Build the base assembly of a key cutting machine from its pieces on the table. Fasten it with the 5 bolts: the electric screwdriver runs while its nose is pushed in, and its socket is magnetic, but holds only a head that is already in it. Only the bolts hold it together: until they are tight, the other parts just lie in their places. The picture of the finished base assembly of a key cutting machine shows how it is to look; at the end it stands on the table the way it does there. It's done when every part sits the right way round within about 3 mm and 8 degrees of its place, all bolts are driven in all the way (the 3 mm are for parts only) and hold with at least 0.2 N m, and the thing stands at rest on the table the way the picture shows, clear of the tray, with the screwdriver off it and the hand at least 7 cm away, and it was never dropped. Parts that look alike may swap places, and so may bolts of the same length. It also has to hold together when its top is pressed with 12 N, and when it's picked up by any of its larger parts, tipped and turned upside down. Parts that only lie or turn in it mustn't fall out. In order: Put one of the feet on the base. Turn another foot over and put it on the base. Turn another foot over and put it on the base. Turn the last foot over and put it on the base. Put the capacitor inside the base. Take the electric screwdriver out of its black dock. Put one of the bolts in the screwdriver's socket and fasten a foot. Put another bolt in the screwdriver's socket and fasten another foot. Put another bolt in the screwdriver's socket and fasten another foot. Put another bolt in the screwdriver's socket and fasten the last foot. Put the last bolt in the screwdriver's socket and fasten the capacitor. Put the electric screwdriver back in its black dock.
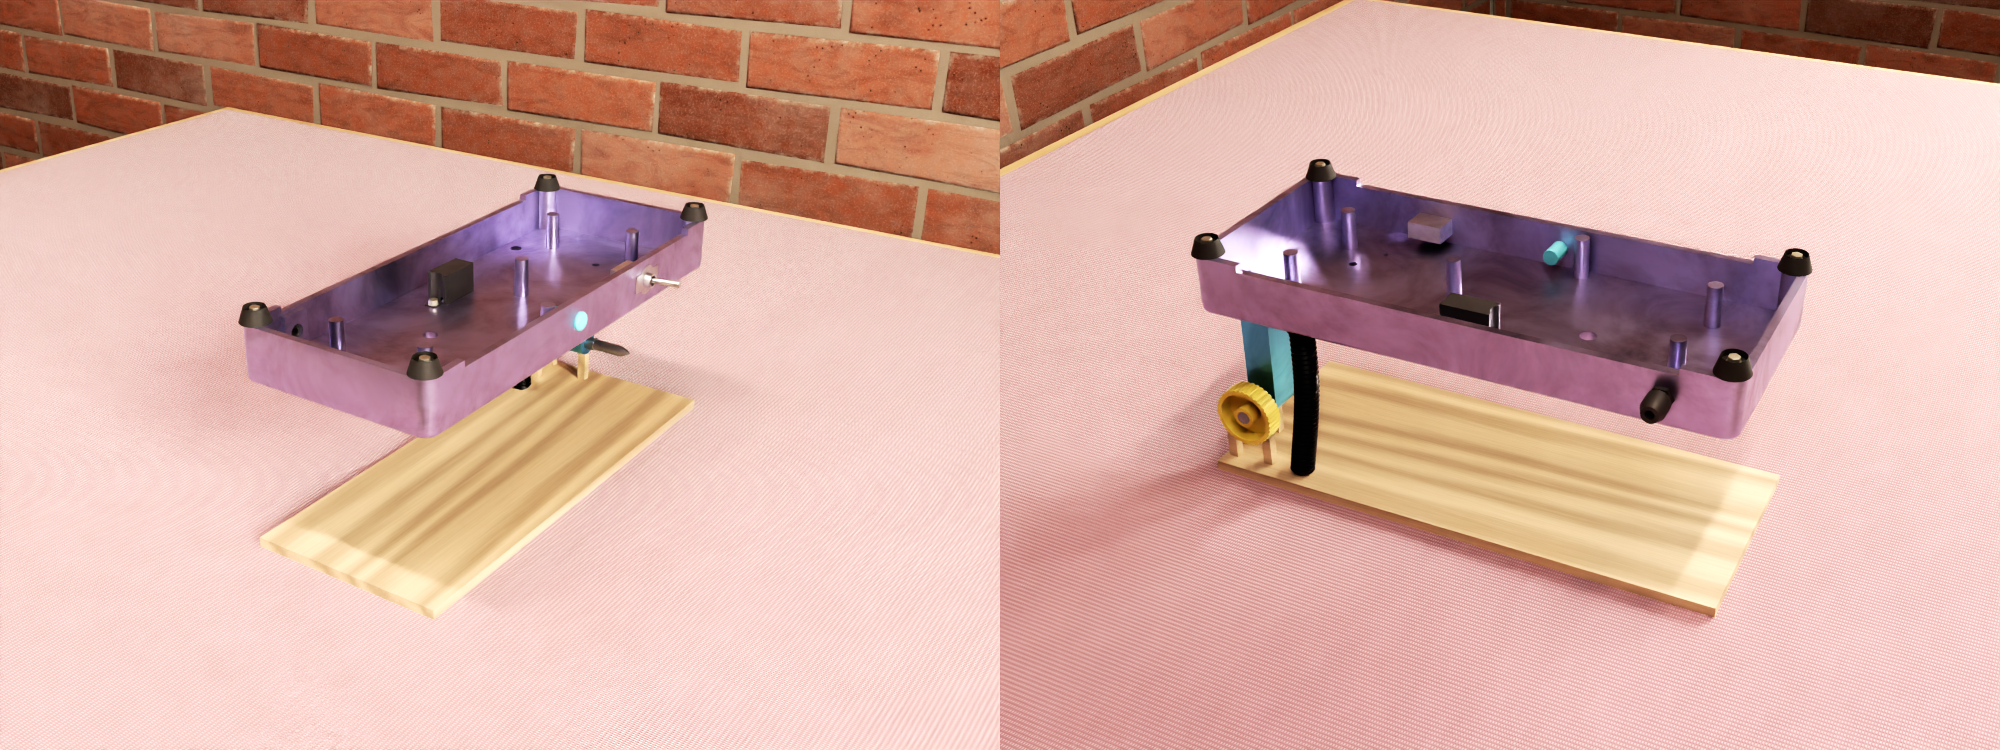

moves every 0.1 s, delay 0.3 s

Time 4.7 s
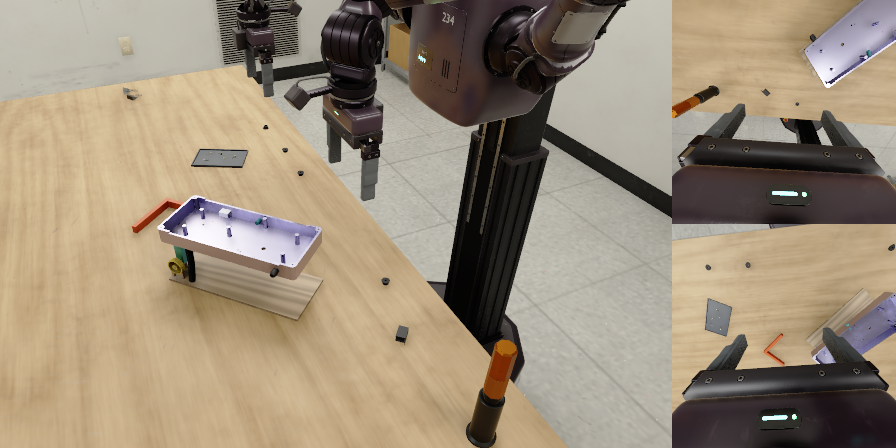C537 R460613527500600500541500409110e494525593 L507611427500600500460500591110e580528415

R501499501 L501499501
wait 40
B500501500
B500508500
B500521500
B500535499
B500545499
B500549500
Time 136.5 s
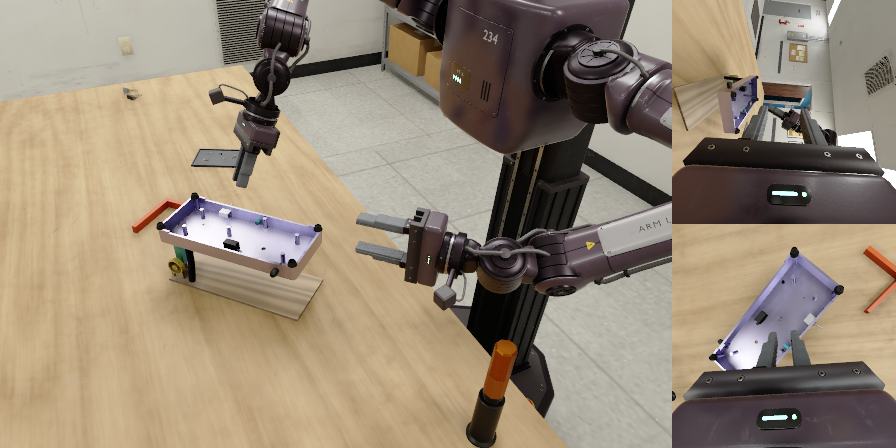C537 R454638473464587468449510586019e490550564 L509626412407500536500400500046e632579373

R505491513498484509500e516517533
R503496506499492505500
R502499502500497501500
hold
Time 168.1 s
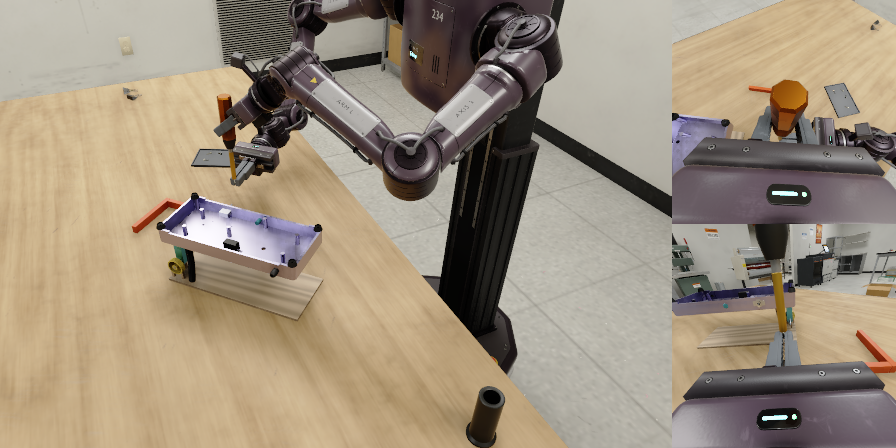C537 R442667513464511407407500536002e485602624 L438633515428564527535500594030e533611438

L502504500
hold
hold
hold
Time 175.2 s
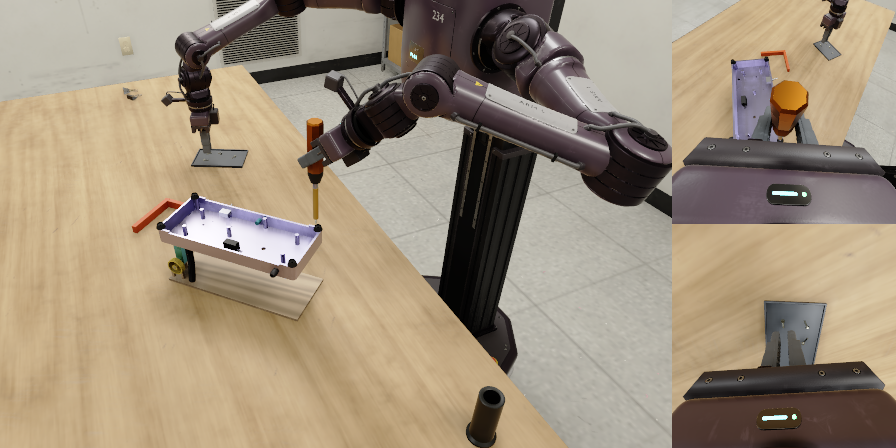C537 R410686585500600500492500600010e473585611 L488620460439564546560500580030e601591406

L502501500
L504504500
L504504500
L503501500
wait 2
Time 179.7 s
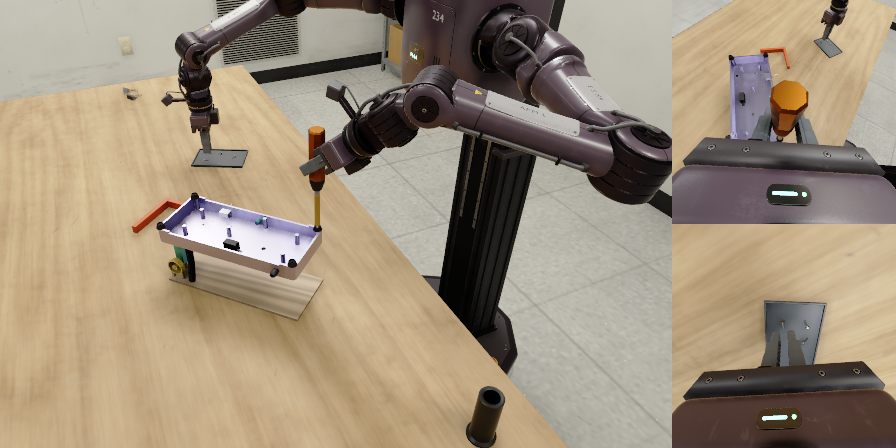C537 R410686585500600500492500600010e473585611 L489624460439564546560500580030e603591406

hold
L502499500
hold
L501499500
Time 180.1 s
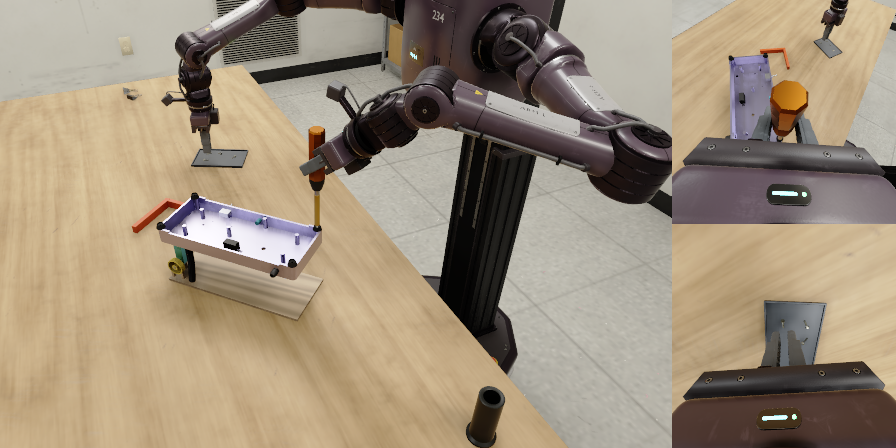C537 R410686585500600500492500600010e473585611 L489624460438564546560500580030e603591406

hold
hold
hold
hold
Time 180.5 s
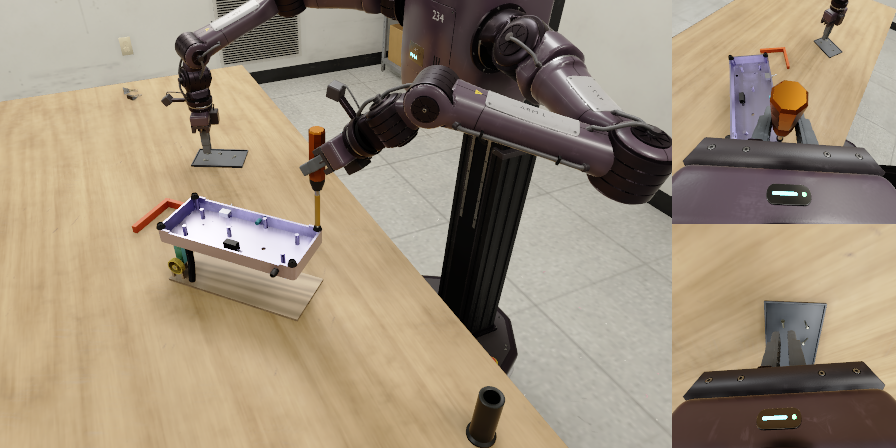C537 R410686585500600500492500600010e473585611 L489624460439564546560500580030e603591406

hold
L502498500
L502497500
L502497500
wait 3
L502500501
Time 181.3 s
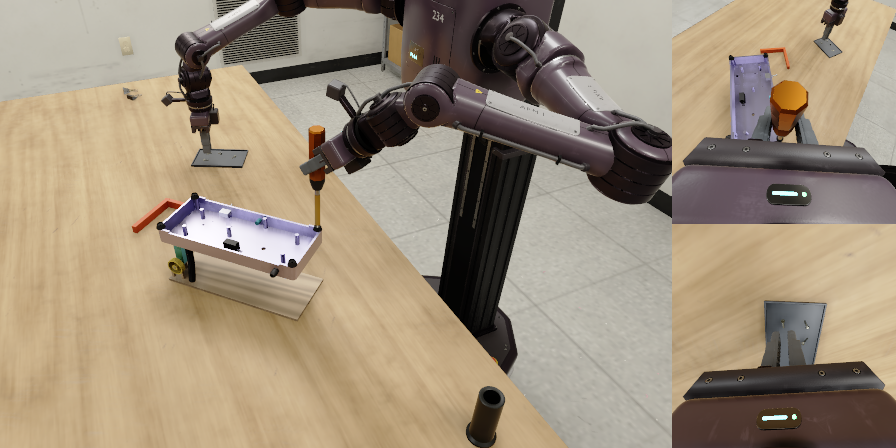C537 R410686585500600500492500600010e473585611 L489624460439564546560500580030e603591406

hold
L502500500
hold
L502500500
hold
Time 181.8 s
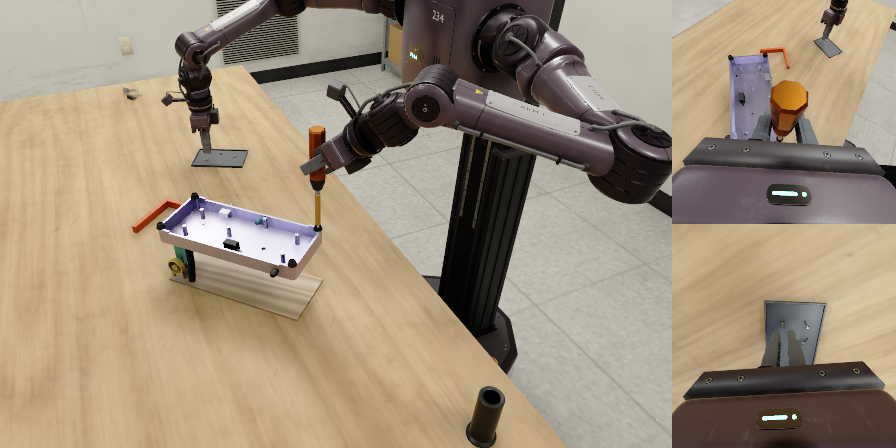C537 R410686585500600500492500600010e473585611 L489624460439564546560500580030e603591406

L502501500
hold
L501499500
hold
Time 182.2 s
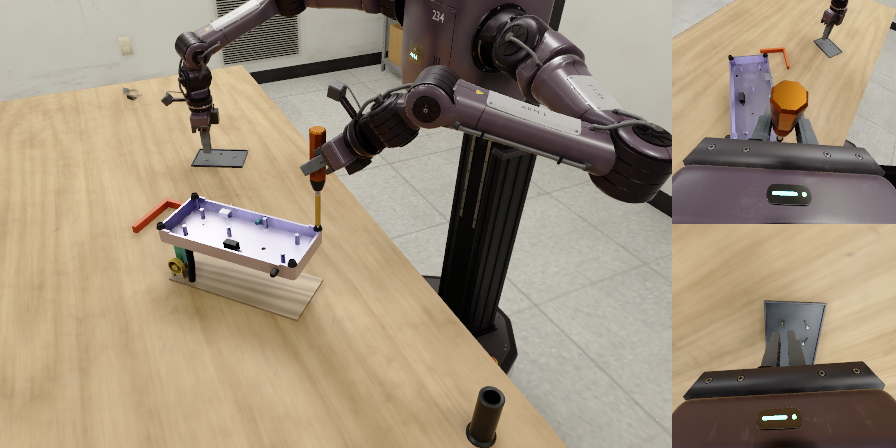C537 R410686585500600500492500600010e473585611 L489624460438564546560501580030e603590406

hold
L502499500
hold
hold
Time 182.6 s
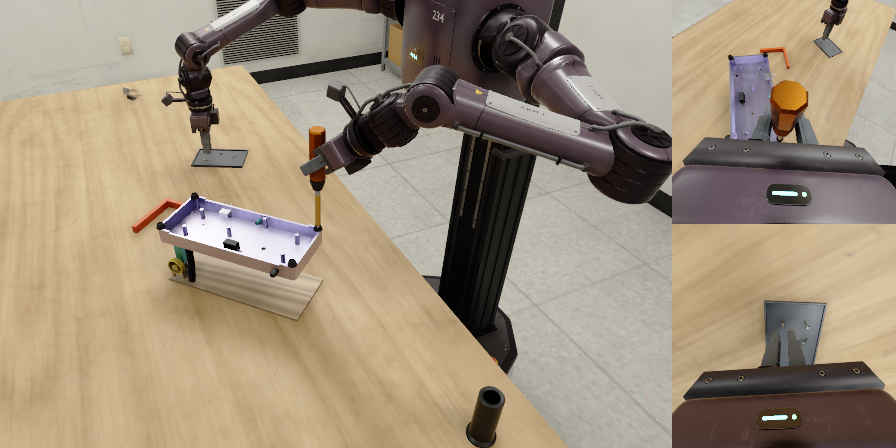C537 R410686585500600500492500600010e473585611 L489624460439564546560500580030e603591406

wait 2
L502497500
hold
L502497499500500500500
L503499499
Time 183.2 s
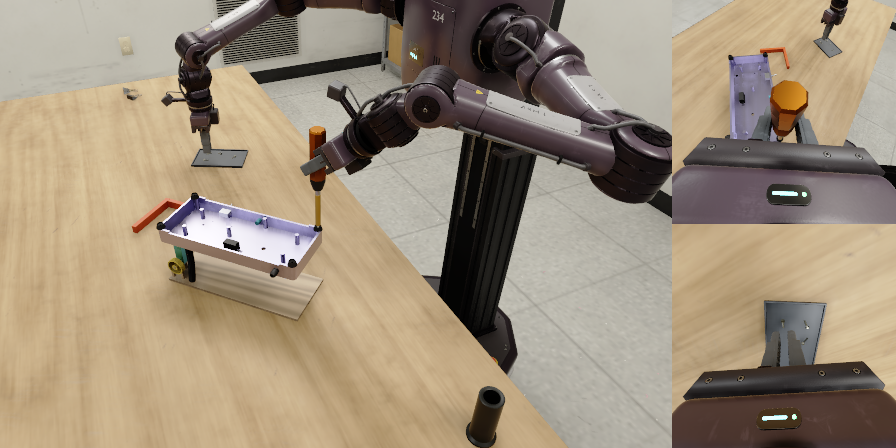C537 R410686585500600500492500600010e473585611 L489624460439564546560500580030e603591406

hold
L502500501
L501500500
L502500500
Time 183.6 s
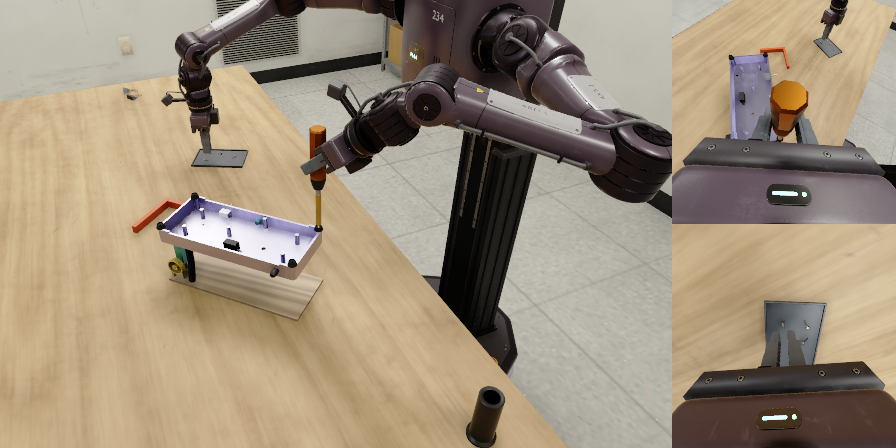C537 R410686585500600500492500600010e473585611 L490624459439564546560500580030e604590406

L502500500
hold
L502501500
hold
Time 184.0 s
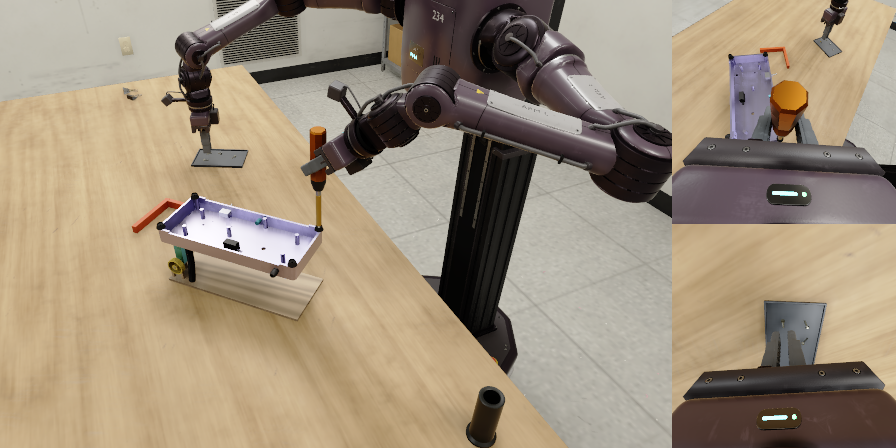C537 R410686585500600500492500600010e473585611 L490624459439564546560500580030e604590406

L501502500
hold
L501499500
hold
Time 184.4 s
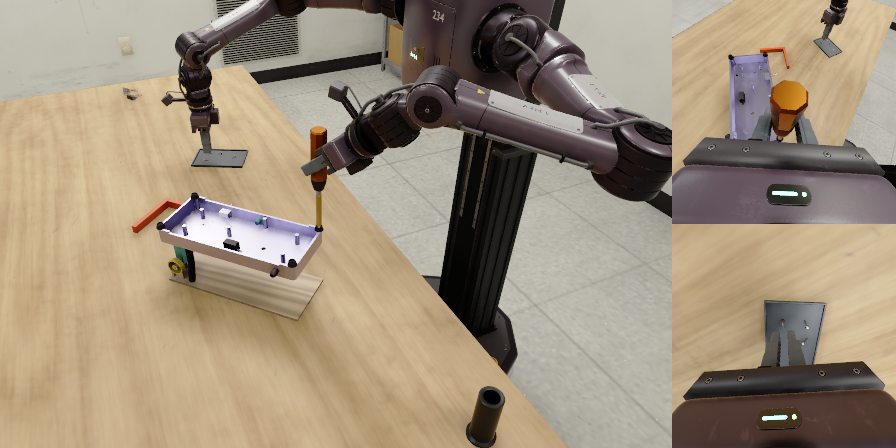C537 R410686585500600500492500600010e473585611 L490624460439564546560500580030e604590406

hold
hold
hold
hold
hold
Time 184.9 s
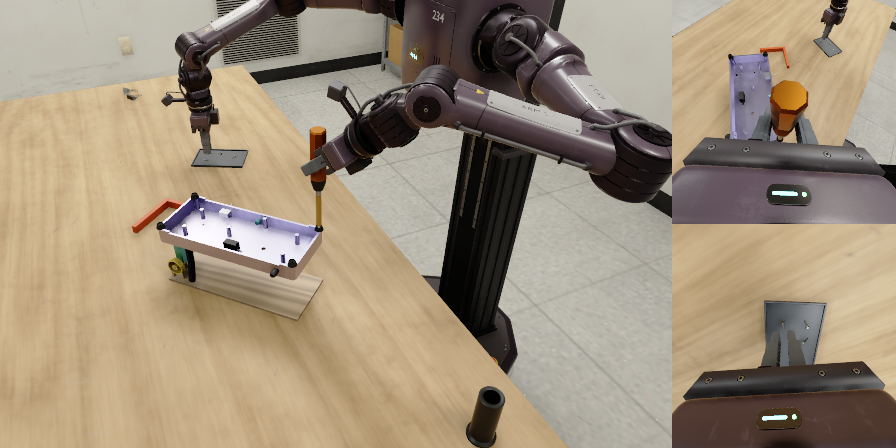C537 R410686585500600500492500600010e473585611 L490624459439564546560500580030e604590406

hold
L501498500
hold
L501498501
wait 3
L501500500
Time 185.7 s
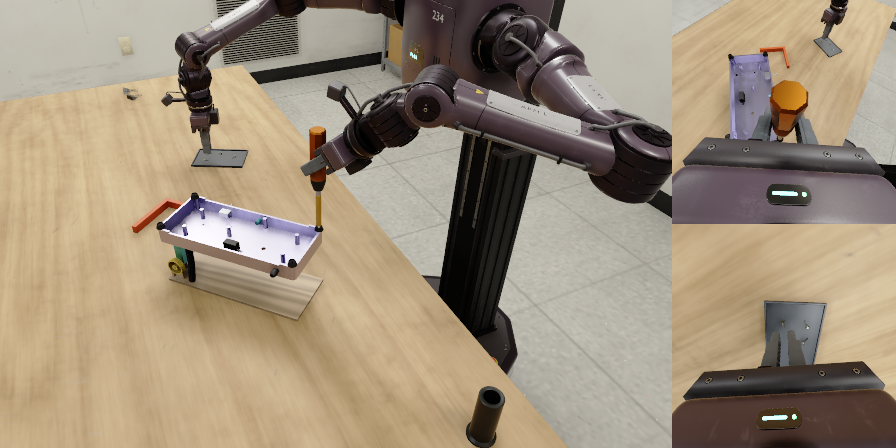C537 R410686585500600500492500600010e473585611 L490624460439564546560500580030e603591406

hold
L502500500
L502500501
L502501501
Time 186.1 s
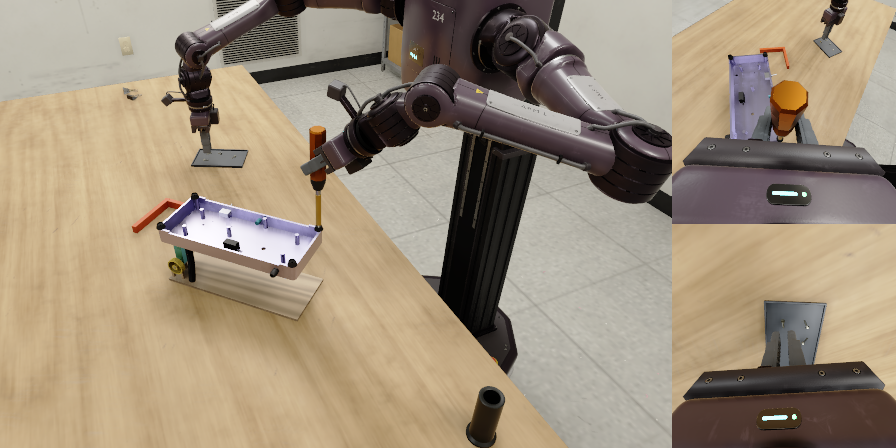C537 R410686585500600500492500600010e473585611 L489624460439564546560500580030e603591406

hold
hold
L501502501
L501499500500500500500
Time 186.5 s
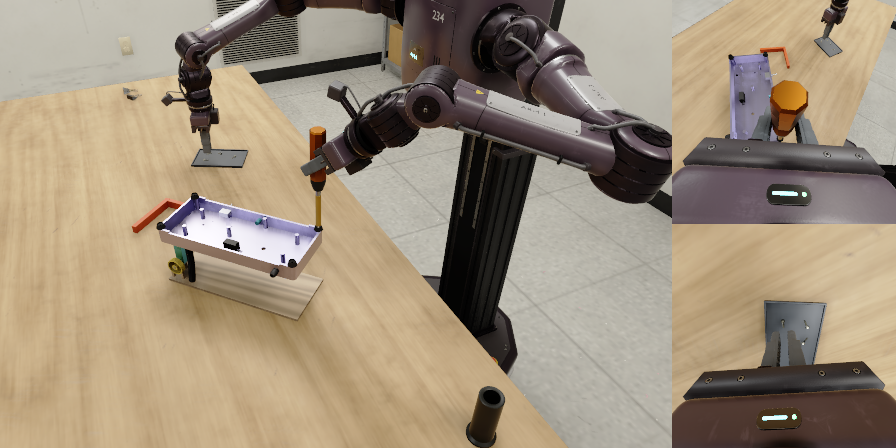C537 R410685585500600500492500600010e473585611 L490624460439564546560501580030e603591406

hold
hold
hold
hold
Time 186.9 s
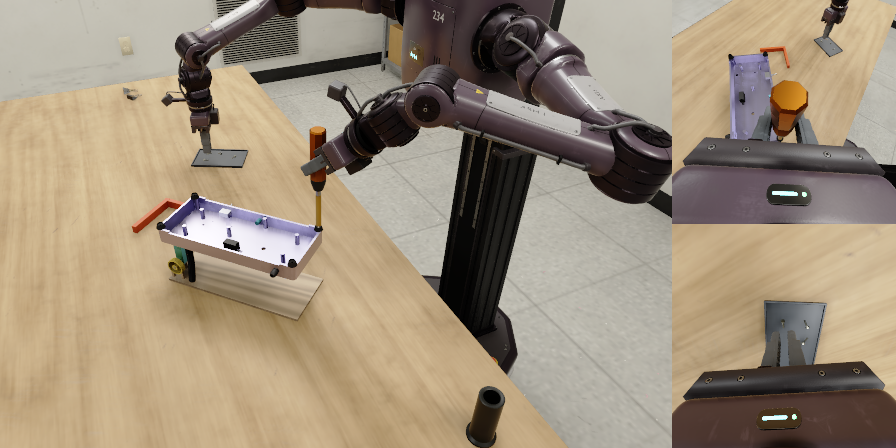C537 R410686585500600500492500600010e473585611 L490624460439565546560501580030e603591406

hold
hold
L502500501501500500500
L502502501
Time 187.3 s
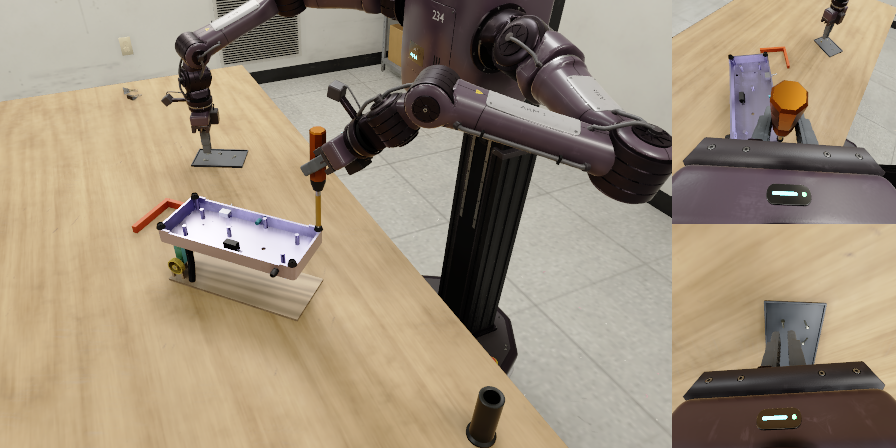C537 R410686585500600500492500600010e473585611 L490624460439564546560501580030e603591406

L502503501
L501504501
hold
L501503501
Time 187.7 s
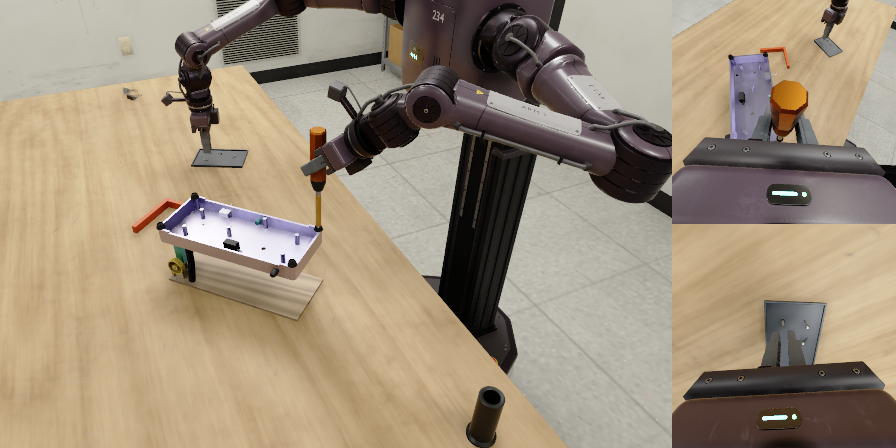C537 R410685585500600500492500600010e473585611 L490625460438564546560501580030e604590406

hold
L502504501
hold
hold
